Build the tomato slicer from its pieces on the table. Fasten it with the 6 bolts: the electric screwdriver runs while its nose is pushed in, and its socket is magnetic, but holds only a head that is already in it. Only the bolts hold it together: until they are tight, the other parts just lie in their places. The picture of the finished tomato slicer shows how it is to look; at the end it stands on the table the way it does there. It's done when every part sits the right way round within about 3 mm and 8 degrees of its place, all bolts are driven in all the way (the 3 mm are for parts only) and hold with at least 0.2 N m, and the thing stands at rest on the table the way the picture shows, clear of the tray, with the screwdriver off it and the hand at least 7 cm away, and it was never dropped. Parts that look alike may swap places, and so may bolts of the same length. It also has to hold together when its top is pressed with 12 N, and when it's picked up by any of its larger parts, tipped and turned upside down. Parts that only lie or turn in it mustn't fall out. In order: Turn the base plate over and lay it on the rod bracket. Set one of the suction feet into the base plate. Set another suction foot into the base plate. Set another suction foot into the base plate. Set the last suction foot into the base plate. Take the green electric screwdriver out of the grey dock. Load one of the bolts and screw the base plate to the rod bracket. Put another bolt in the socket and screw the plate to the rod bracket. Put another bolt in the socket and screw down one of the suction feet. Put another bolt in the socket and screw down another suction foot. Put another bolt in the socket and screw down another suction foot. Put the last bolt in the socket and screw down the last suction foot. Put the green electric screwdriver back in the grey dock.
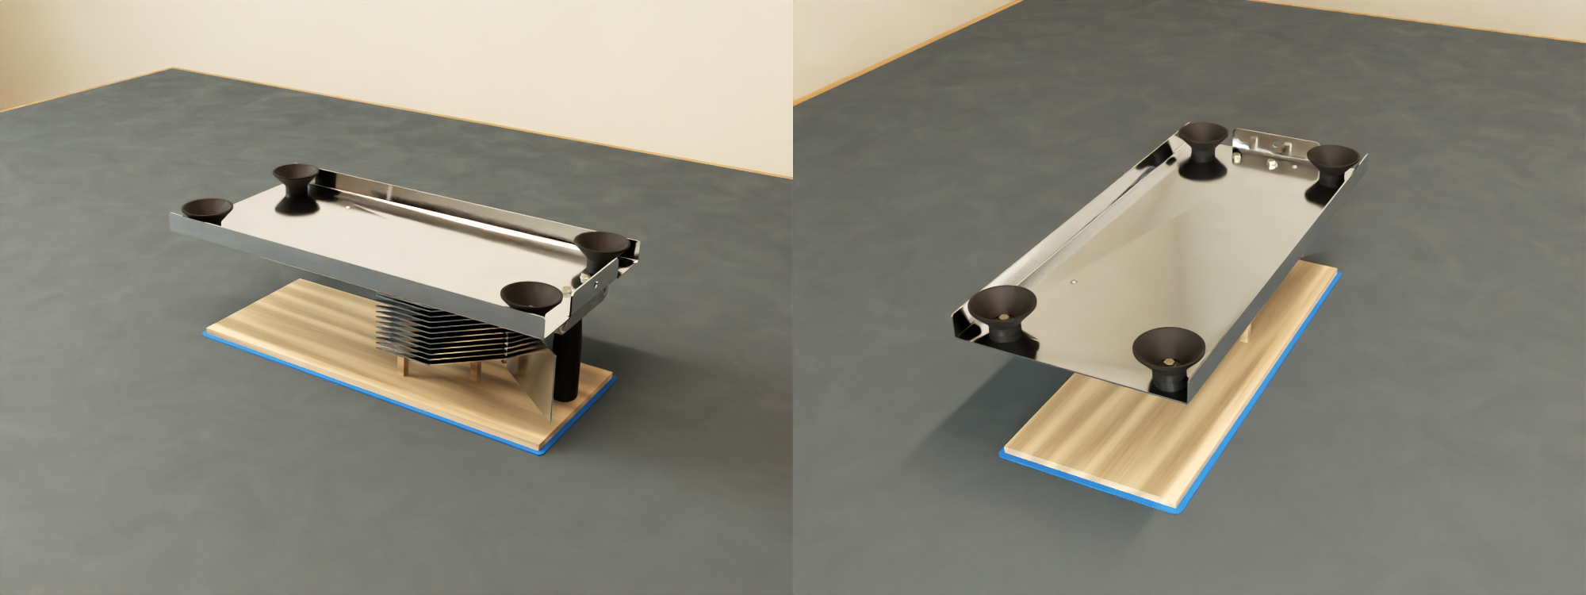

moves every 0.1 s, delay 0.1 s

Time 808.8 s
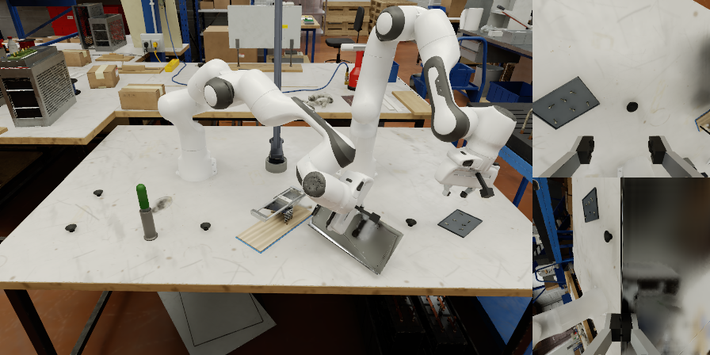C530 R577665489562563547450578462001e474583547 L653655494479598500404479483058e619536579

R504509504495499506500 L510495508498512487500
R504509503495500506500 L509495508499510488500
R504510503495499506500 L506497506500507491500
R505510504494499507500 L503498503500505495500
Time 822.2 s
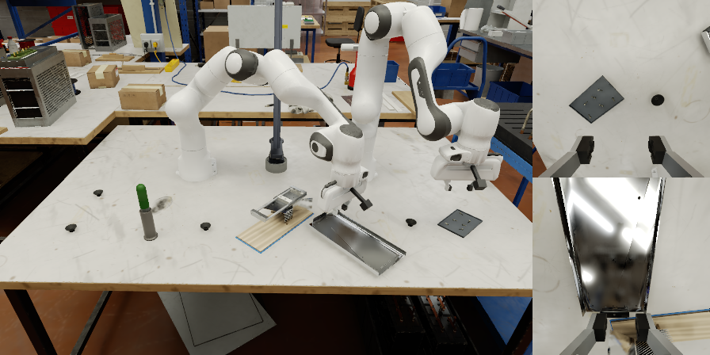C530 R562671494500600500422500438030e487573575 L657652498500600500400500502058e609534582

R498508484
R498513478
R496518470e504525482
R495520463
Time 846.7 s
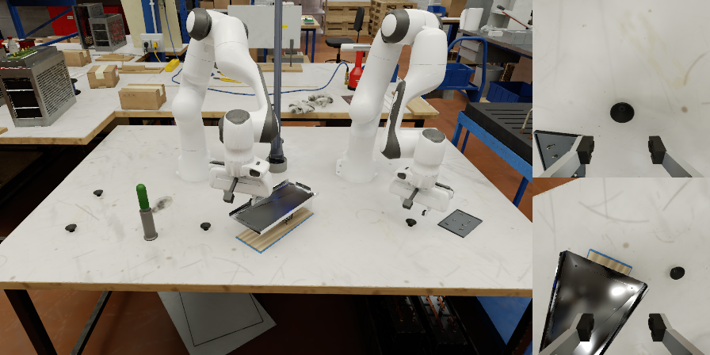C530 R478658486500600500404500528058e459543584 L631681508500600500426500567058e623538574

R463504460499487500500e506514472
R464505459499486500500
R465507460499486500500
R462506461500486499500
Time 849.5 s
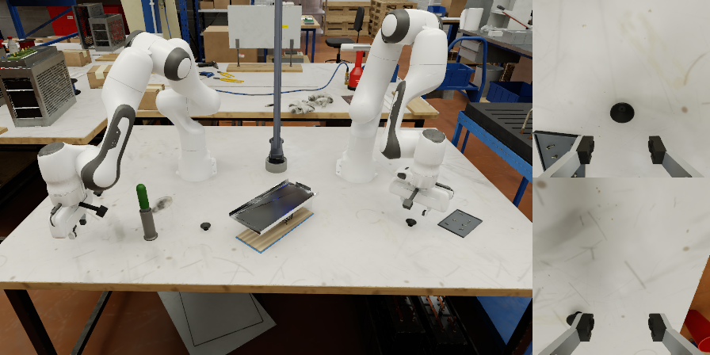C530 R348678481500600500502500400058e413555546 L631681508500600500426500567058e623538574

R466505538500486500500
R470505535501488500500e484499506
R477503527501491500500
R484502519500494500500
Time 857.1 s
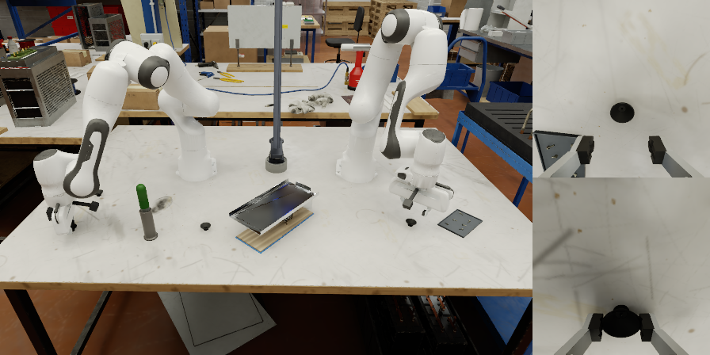C530 R328694502500600500529500404037e398562544 L631681509500600500426500567058e623538574

R507479493500497500500
R516478485500495500500
R527482474501492500500
R536487467501490500500
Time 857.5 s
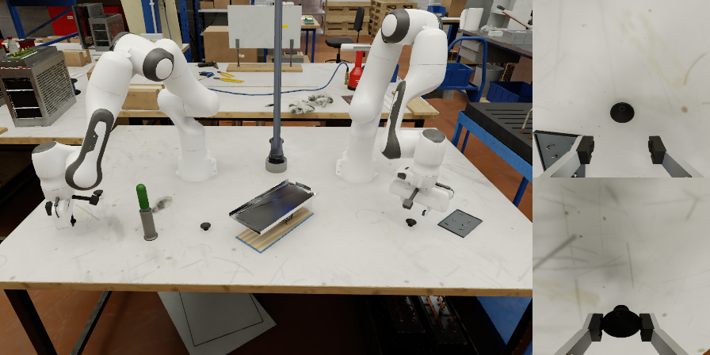C530 R333686497500600500534500406037e401557547 L631681509500600500426500567058e623538574

R540489464500489500500
R540489466500489500500e520496499
R541490467500488500500
R542490467500487500500
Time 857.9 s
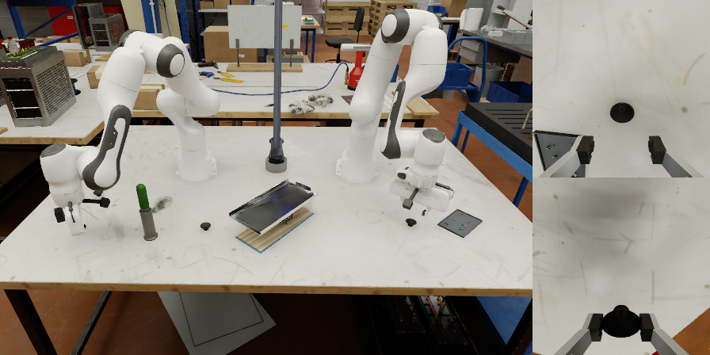C530 R350681483500600501549500413037e409555547 L631681508500600500426500567058e623538574

R542490468500487499500
R542491468500487499500
R542492468499488500500
R543493470499488500500e516502496
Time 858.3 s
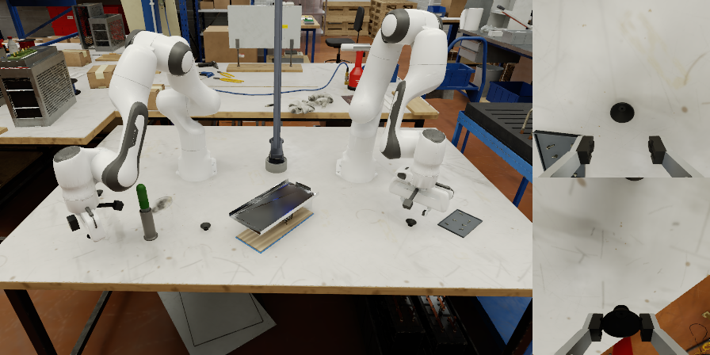C530 R367677469500600501565500424037e415554547 L631681509500600500426500567058e623538574

R544492470500487500500
R545491472500487500500
R546491476500486500500
R548491481500485499500
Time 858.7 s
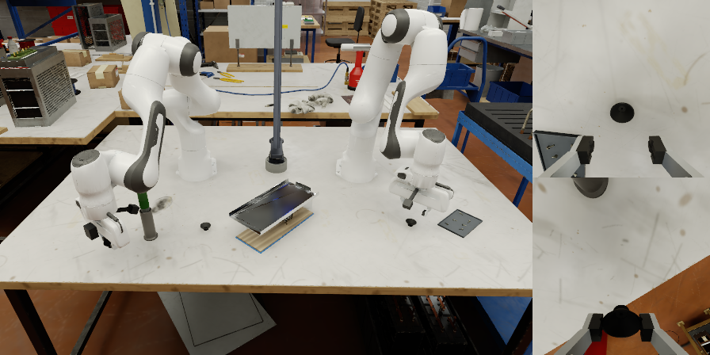C530 R386674456500600501578500438037e422555546 L631681508500600500426500567058e623538574

R550491485500485499500
R552491488499485500500e517498504
R554493490499484500500
R554493492500484500500
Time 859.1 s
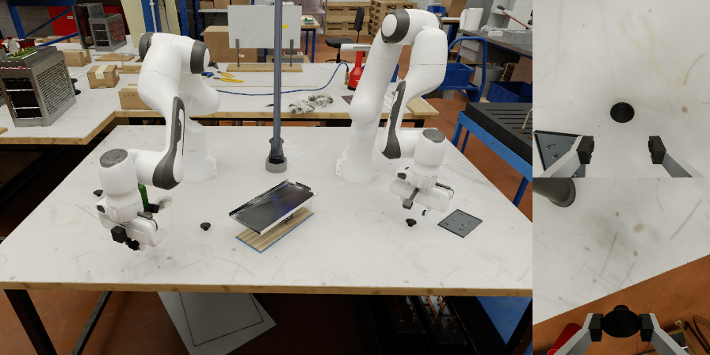C530 R405670451500600500589500455037e428554547 L631681509500600500426500567058e623538574

R552492496500485500500
R551491501500485500500
R549492510500485499500
R547493518500485499500
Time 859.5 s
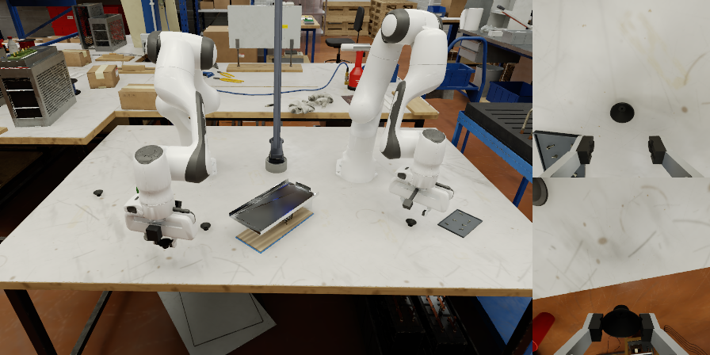C530 R428667449500600500597500477037e433553549 L631681508500600500426500567058e623538574

R547493524500485500500
R546494526500486500500e511489518
R546495527501486500500
R545495528501486500500
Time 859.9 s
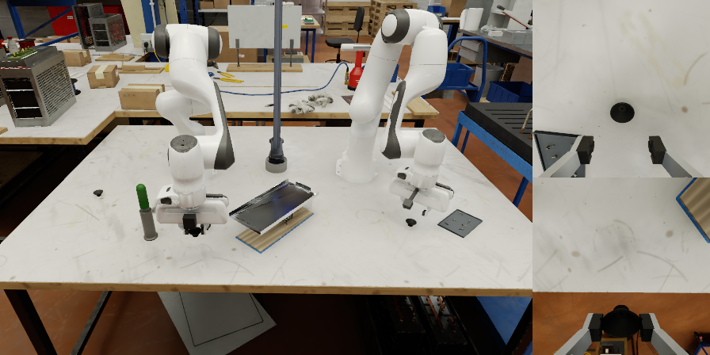C530 R450664459500600500600500501037e437548556 L631681509500600500426500567058e623538574

R545494530500486500500
R543495534500487500500
R539496537501488500500
R536497540501488500500
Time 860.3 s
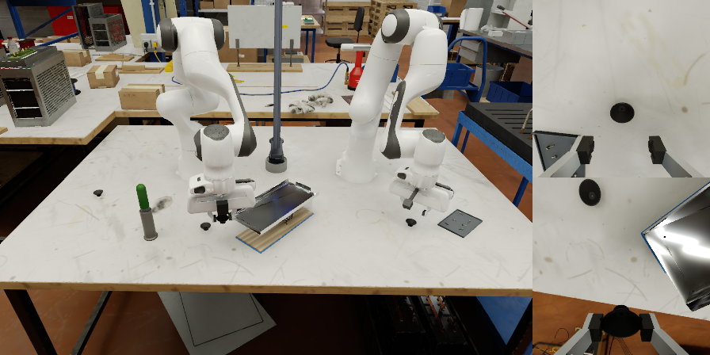C530 R469662473499600500598501521037e439544564 L631681509500600500426500567058e623538574

R534497541500489499500
R533497541500489499500
R533497541501489500500
R534497541501489500500
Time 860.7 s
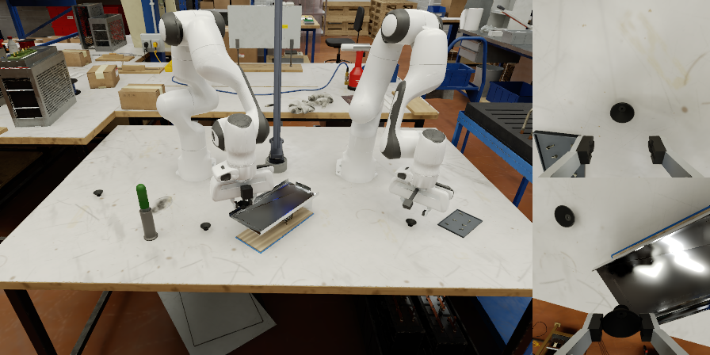C530 R483660490500600500593500537037e439539573 L631681509500600500426500567058e623538574

R533497541500489500500
R533497541500489500500
R533497542501489500500
R533498543501489500500
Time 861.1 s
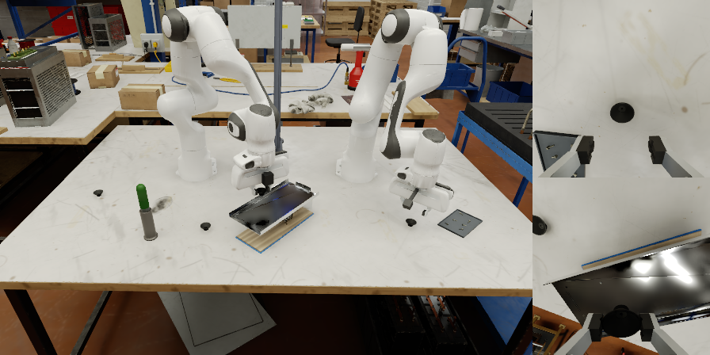C530 R496659506500600500586500550037e439537580 L631681509500600500426500567058e623538574

R532499544501490500500
R530500544500490500500
R530499544500490500500
R530500543501491500500
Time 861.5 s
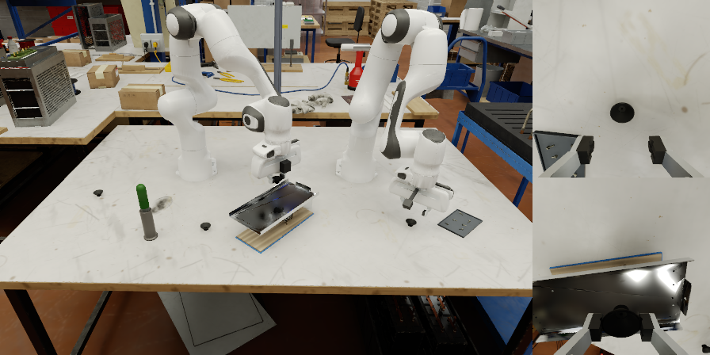C530 R511659526499600500576501565037e441536586 L631681509500600500426500567058e623538574

R527501539501491500500
R521504532500493499500
R512508518500496499500
R504511506
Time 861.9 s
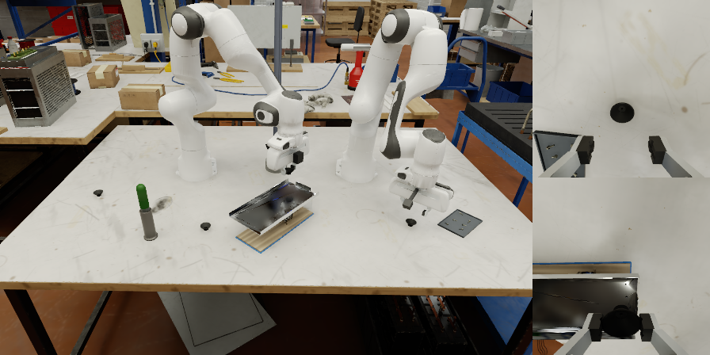C530 R522660542500600500569501573037e443535589 L631681508500600500426500567058e623538574

R501508500
hold
hold
R500499500
hold
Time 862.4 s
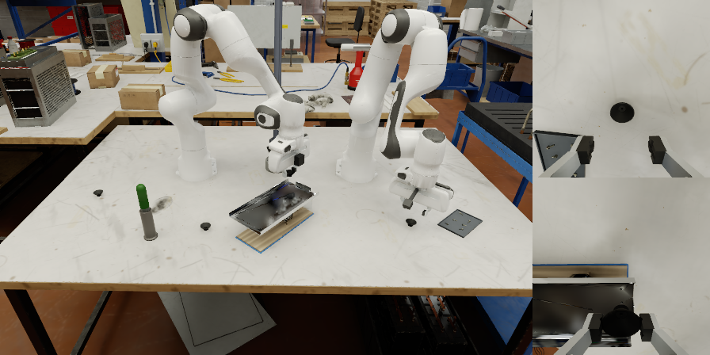C530 R522662542500600500568500573037e445536587 L631681509500600500426500567058e623538574

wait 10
R500502500
R500508499
R500515499
R500519500
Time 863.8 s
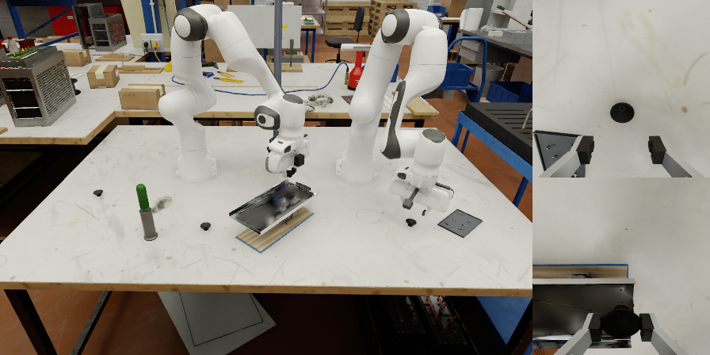C530 R522664542500600500568500573037e446537587 L631681508500600500426500567058e623538574

R500519500e513506493
R500513500
R500507500
R500504500
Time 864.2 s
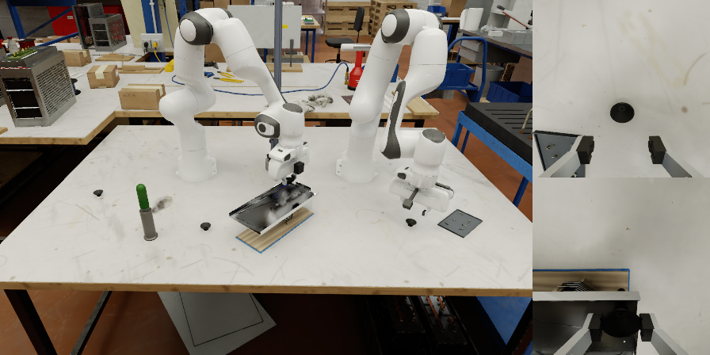C530 R522670542500600500568500573037e450539583 L631681509500600500426500567058e623538574

R500503500
R500502500
R500501500500500500514
R500501500500500500512
